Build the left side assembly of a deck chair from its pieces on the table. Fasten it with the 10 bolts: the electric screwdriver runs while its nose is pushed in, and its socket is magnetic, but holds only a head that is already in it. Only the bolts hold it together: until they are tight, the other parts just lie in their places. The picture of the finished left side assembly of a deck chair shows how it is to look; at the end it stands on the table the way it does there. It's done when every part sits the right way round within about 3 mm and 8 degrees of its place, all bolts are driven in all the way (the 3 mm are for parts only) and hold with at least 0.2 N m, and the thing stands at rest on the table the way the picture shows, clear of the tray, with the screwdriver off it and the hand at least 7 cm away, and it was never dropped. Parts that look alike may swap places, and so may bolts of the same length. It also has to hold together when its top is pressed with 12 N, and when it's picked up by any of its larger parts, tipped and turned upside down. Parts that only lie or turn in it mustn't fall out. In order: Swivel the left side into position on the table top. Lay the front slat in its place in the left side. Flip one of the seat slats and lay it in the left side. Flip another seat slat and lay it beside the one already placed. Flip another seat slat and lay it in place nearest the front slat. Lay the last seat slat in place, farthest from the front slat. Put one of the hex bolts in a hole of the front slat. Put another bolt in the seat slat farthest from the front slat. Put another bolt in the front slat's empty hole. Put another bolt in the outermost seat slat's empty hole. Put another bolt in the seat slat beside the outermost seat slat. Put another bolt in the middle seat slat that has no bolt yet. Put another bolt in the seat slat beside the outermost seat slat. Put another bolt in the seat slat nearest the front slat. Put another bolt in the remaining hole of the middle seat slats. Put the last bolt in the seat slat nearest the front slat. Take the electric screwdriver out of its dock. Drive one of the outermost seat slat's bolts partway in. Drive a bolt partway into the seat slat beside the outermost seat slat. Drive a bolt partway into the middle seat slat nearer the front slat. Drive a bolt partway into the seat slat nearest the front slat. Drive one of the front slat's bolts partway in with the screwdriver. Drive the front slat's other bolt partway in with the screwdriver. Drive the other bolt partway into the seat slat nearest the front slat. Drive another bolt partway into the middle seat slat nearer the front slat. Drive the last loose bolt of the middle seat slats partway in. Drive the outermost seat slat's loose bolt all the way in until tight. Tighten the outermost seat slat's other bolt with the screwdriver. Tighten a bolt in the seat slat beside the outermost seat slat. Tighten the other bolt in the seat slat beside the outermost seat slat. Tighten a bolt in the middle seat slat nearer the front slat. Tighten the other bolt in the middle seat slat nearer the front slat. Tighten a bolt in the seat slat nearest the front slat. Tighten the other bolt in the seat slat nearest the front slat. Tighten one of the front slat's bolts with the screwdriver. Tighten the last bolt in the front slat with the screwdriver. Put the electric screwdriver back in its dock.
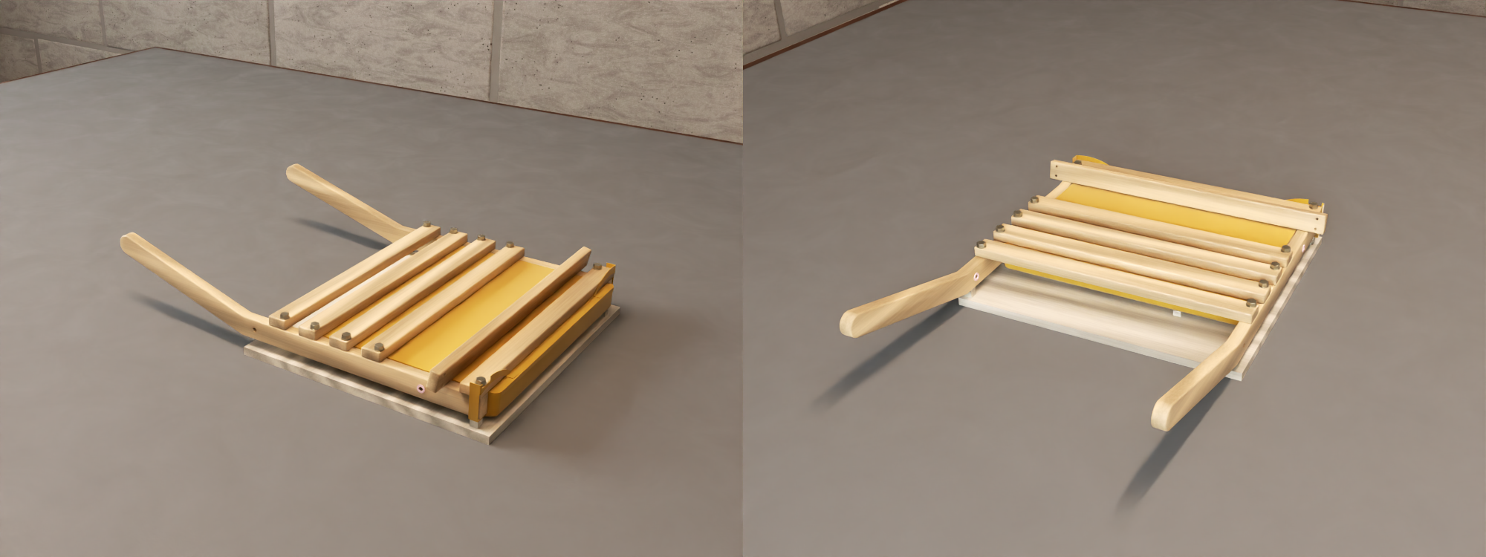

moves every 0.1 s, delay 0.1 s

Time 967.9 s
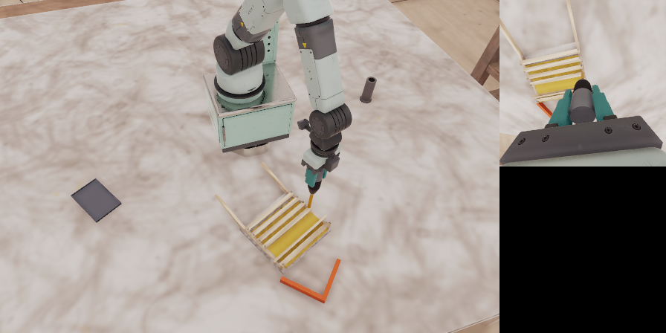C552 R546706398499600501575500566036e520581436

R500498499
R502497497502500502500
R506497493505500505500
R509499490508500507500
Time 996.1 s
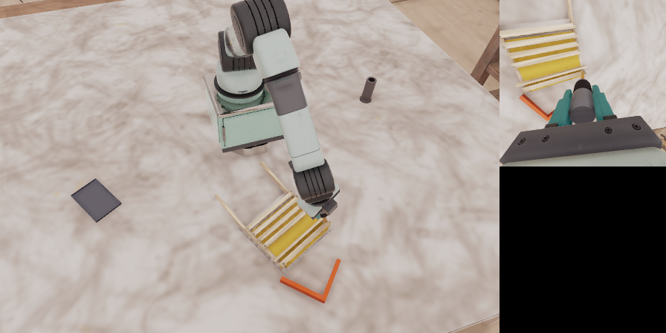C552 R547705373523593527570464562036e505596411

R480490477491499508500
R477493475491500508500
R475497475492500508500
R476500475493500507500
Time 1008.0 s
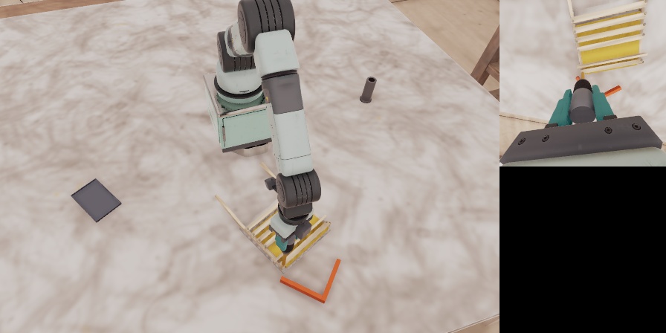C552 R524707351499600501574500567036e508596411

R500497501
R500499500
R500504499
R500507499
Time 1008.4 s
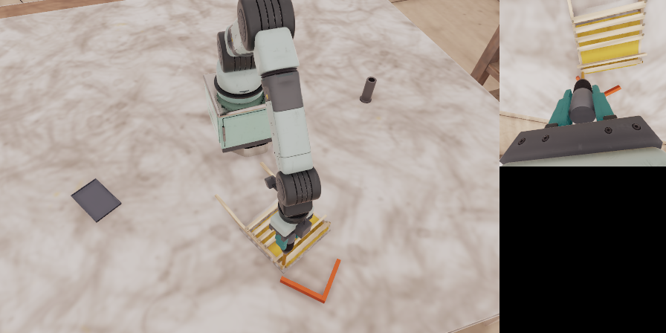C552 R524706351499600501574500567036e507596411

R499507500
R499503501
R500498501
R500495501
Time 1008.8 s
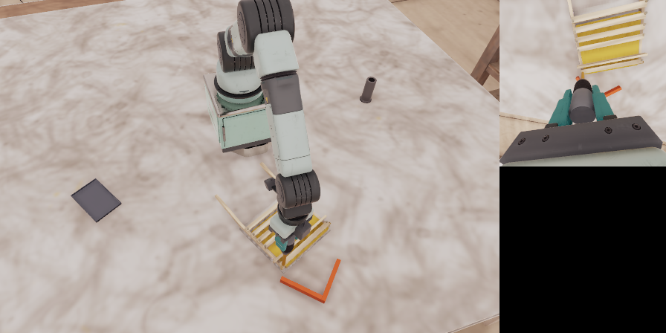C552 R524707351500600501574500567036e507596411

R500498501
hold
hold
hold
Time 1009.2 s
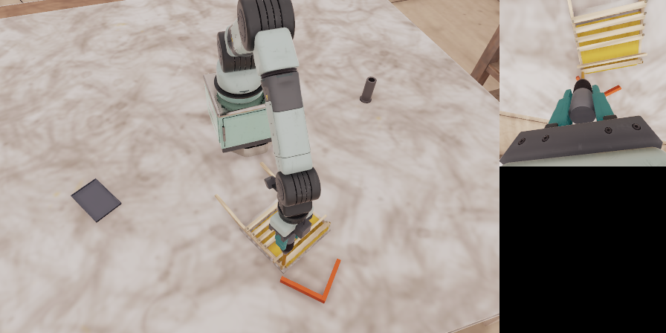C552 R524706351499600501574500567036e507596411

hold
hold
hold
hold
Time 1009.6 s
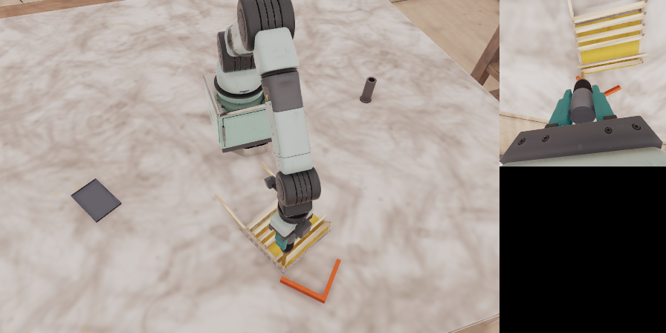C552 R524706351499600501574500567036e507596411

hold
hold
hold
hold
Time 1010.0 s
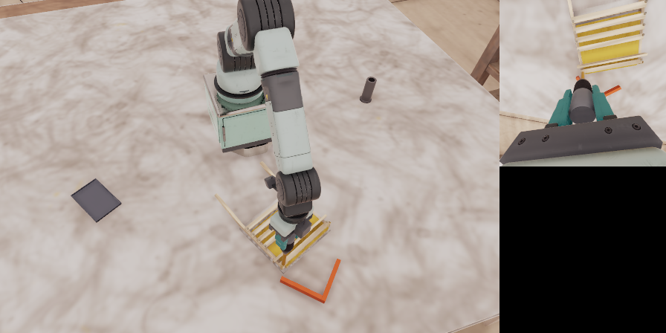C552 R524706351499600501574500567036e507596411

hold
hold
hold
hold
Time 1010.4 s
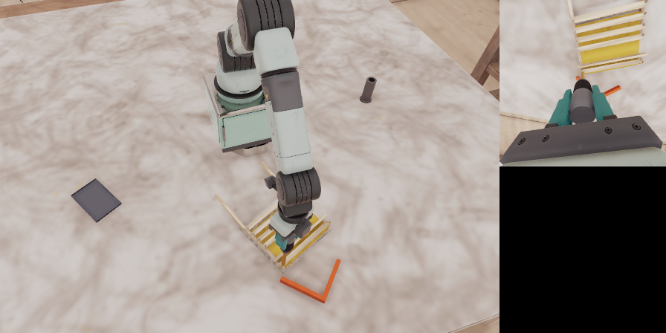C552 R524706351499600501574500567036e507596411

hold
hold
hold
hold
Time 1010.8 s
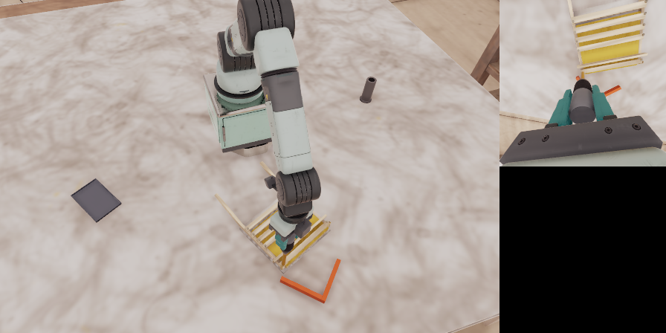C552 R524706351499600501574500567036e507596411

hold
hold
hold
R500499501
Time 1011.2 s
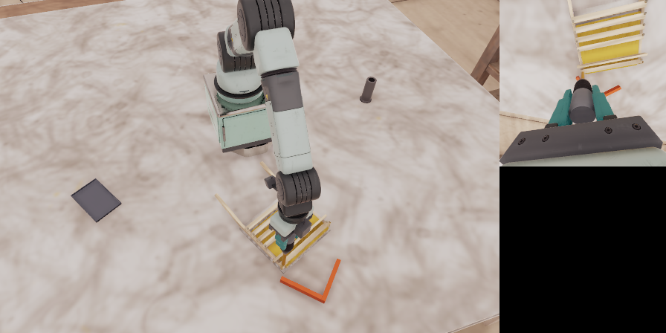C552 R524706351499600501574500567036e507596411

R499498501500500499500
R496497504497500497500
R493496509494500494500
R492497510492500493500
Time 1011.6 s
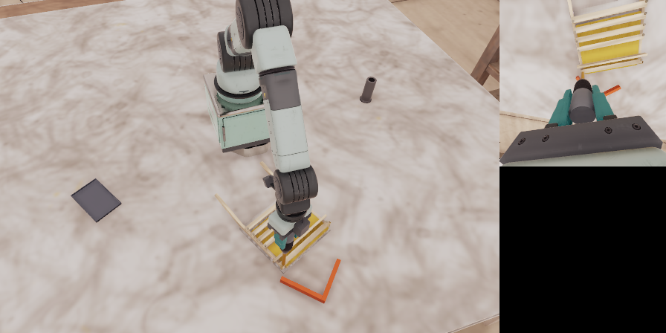C552 R522706353503600497574500567036e504592414

R491498510493500493500
R491500509493500493500
R492501508493500494500
R492501508494500494500
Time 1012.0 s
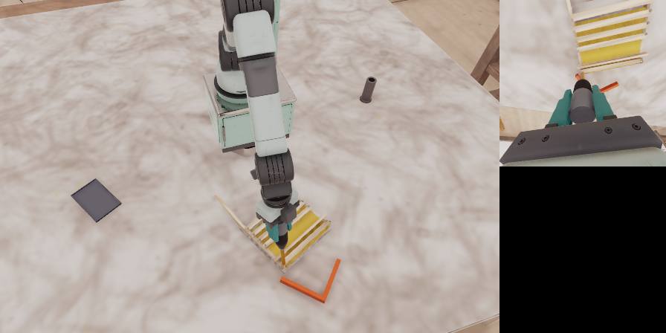C552 R519707357514598485574500567036e495588418

R492501509494500494500
R492502509493500493500
R492502509493499494500
R494501506496500496500
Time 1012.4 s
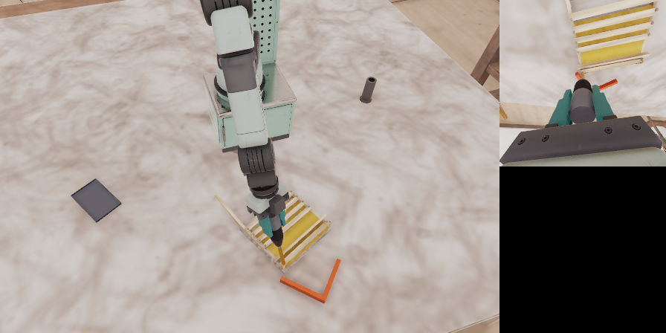C552 R515708360523594474574500568036e482586420

R498499502499500498500
R500494501501500500500
R500489501502500502500
R500486500506500505500
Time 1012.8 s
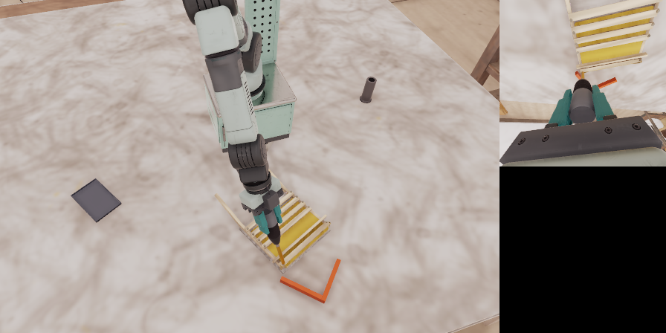C552 R514707362525593473574500568036e481586421

R501485500510500508500
R500488500512500511500
R498494502512500512500e534502497
R497498503511500511500
